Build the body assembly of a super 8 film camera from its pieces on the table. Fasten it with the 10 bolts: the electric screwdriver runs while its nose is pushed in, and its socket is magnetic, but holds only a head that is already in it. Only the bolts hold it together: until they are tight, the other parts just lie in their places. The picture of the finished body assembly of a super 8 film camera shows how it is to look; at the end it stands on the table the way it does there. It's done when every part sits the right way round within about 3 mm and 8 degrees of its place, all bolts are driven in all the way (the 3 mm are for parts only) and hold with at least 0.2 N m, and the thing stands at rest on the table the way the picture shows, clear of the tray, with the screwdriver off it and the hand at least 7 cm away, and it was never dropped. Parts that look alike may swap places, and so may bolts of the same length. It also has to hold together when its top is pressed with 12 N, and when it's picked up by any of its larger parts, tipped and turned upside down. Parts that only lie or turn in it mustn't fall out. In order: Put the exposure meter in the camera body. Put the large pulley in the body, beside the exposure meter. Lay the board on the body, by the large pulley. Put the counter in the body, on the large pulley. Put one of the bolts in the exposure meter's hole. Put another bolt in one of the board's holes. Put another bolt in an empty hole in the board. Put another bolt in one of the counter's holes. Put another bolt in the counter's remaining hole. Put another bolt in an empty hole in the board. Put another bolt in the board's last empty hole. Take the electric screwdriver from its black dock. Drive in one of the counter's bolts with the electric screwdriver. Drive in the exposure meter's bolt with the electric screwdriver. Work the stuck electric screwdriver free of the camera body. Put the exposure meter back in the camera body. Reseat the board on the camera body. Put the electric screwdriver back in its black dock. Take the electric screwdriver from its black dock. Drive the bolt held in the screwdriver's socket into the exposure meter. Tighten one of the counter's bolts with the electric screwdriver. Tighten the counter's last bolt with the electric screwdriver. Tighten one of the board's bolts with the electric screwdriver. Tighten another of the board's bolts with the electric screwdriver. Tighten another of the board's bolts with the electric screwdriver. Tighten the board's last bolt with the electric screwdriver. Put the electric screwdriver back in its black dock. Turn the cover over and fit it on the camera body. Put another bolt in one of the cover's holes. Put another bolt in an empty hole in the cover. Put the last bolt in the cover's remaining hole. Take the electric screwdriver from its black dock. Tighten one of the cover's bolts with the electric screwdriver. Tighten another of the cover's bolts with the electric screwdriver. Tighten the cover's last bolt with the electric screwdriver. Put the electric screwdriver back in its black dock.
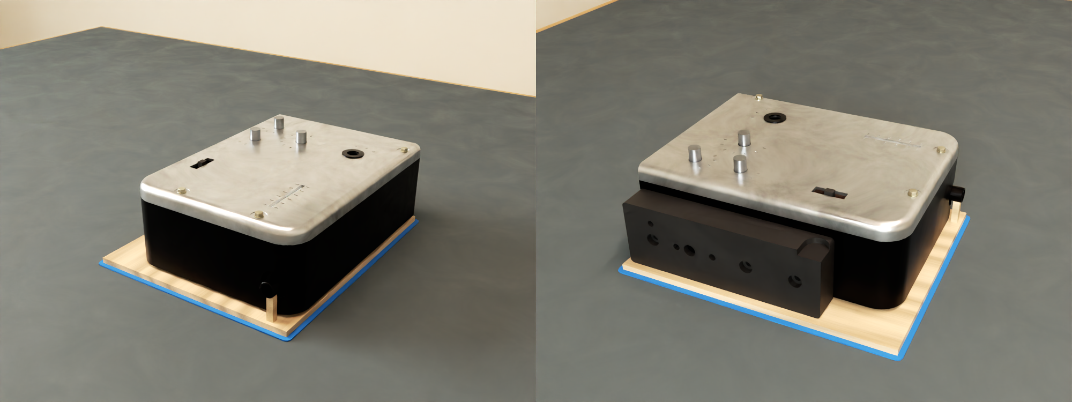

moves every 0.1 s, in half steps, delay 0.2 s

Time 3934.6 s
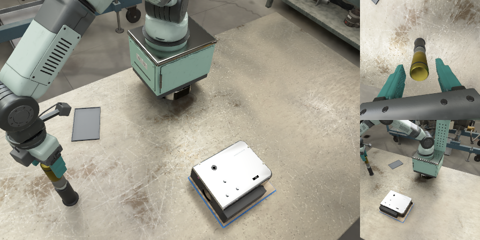C553 R431657324500600500591500457060e475556381

R498540501500500500484
R500528500
R502514499
R502506499
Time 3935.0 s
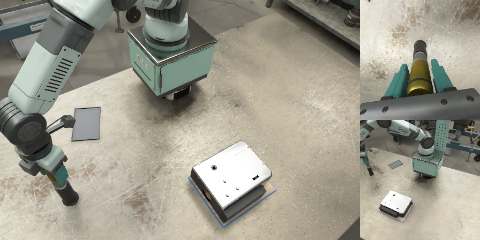C553 R431667324500600500591500457044e473562377

R500502500498500501460
R500502500500500500460
R503500501500500500490
R503500501500500500490
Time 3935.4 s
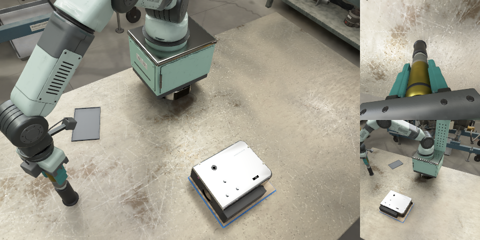C553 R431668324499600499590500457034e473563377

R501500502499500498490
hold
hold
R502500499
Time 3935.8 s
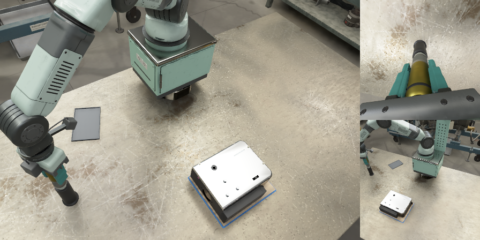C553 R431668324500600499590500457034e473562377

hold
hold
hold
hold
